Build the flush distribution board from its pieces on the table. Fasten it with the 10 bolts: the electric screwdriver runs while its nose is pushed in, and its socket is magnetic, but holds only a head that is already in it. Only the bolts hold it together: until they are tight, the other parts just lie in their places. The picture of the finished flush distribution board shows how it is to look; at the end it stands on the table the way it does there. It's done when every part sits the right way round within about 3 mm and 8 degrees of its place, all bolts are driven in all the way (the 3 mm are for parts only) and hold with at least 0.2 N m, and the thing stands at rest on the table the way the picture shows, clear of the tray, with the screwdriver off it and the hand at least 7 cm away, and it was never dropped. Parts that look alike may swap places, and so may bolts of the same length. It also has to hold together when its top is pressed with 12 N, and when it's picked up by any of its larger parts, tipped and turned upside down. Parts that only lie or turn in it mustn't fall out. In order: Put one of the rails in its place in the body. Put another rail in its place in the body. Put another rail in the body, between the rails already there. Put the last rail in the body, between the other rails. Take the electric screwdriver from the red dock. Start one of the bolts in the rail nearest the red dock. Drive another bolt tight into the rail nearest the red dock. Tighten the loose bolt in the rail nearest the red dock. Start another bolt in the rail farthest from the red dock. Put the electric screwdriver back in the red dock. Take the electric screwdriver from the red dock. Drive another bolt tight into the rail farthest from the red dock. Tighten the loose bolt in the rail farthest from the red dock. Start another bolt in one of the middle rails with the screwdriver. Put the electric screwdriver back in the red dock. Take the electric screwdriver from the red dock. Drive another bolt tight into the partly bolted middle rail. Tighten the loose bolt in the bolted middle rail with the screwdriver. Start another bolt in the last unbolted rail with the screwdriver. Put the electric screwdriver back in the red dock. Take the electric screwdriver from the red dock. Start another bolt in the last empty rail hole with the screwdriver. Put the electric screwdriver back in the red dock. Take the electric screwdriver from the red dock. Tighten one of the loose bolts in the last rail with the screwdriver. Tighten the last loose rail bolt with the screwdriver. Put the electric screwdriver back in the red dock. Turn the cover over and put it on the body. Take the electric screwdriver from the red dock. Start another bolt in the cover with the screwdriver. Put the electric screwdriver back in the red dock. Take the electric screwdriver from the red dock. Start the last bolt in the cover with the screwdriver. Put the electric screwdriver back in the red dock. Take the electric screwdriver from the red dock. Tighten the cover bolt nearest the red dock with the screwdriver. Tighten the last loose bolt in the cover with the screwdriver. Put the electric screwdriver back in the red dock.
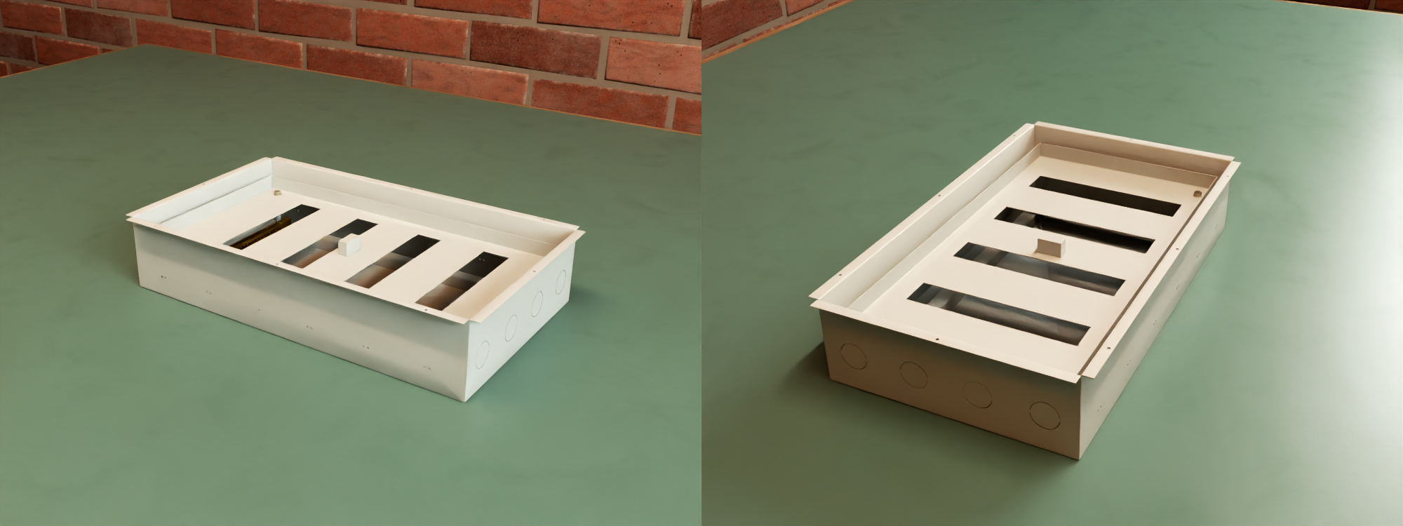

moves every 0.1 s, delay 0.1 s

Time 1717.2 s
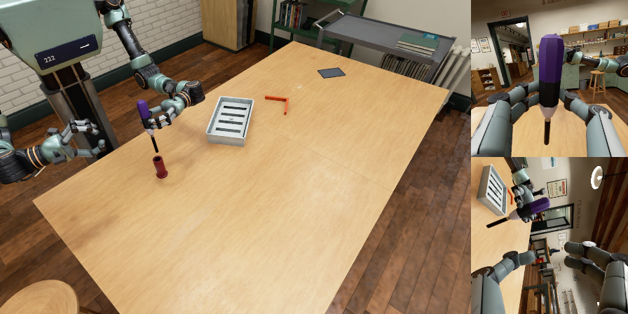C546 R403628397588495548503401485040t500471629i512528631m488528631e294653420 L426643430442495419419517557024t500520646i512479646m488479646e399657530

hold
hold
L499499501
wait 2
B500501500
B500505500
B500511500
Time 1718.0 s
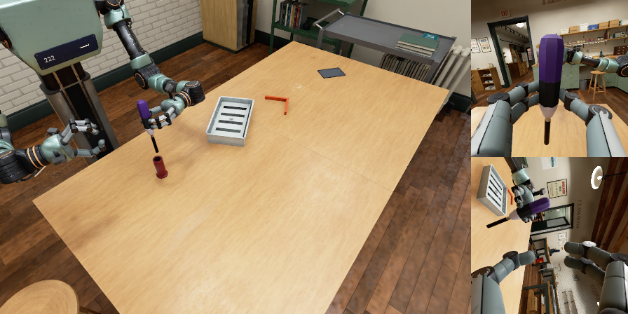C546 R403628397588495548503401485040t500471629i512528631m488528631e294653420 L426643430442495419419517557024t500520646i512479646m488479646e400657530

B501516500
B501521500
B501526500
B501531500
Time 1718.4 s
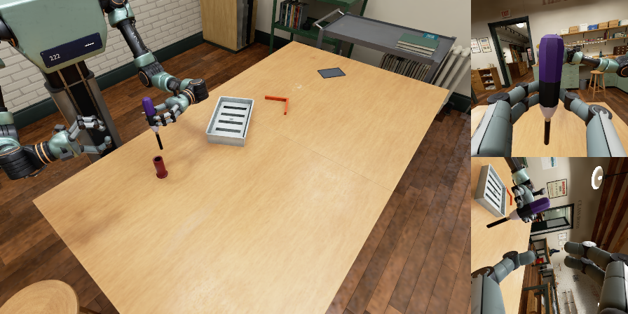C546 R407628402588495548502401485040t500471629i512528631m488528631e299653425 L430643435442495419419517557024t500520646i512479646m488479646e404657535

B502536500
L500498502 B502540500
B502545500
B502548500
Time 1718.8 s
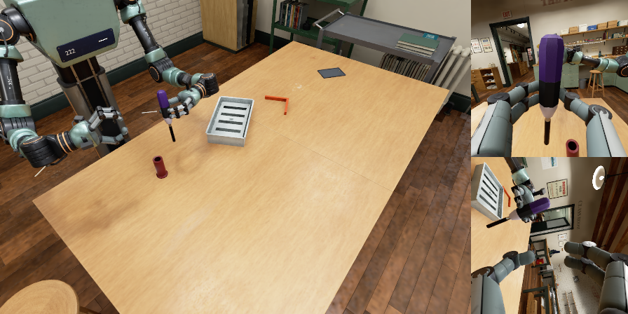C546 R418628413588495548502401485040t500471629i512528631m488528631e309653437 L441643446442495419419517557024t500520646i512479646m488479646e415657546

B503552500
B503555501
B502559501
B502561500
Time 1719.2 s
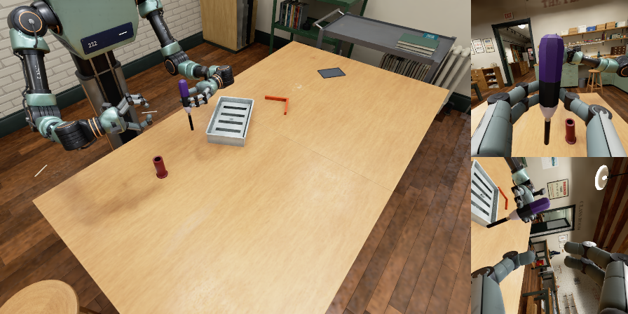C546 R434628430588495548502401485040t500471629i512528631m488528631e325653453 L457643463442495419419517557024t500520646i512479646m488479646e430657562

B503566500
B503567500
B503568500
B504571500
